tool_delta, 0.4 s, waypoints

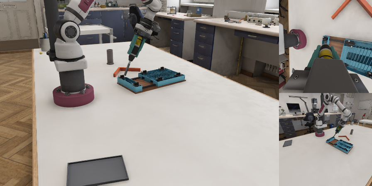R -32 274 1190, -42 89 -16, 74 44 52, 33. Camera 1186, 0 38 93, 100 0 0

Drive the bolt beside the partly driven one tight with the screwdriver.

R513458500472501497467
